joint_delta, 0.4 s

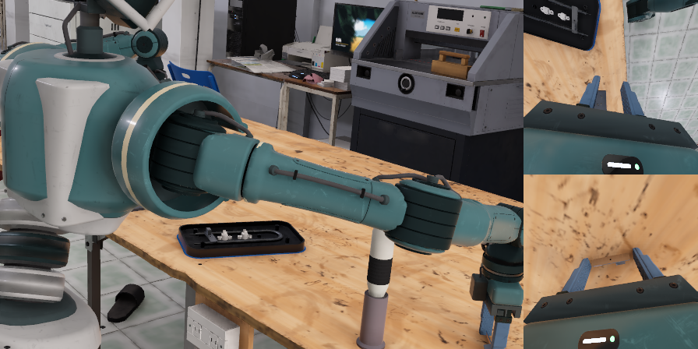R joints 76 53 -91 62 -92 74 -123, 536 -439 14, 1 0 -100, -74 -68 -1, 76. L joints 82 76 -65 129 99 -105 122, 330 303 217, 0 0 -100, -93 37 0, 38. Torso joints 336. Base. Camera -486 -954 592, 65 71 -28, 75 -66 6

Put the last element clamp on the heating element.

R500500500500500500500477 L500500500501499500500500 B500500500
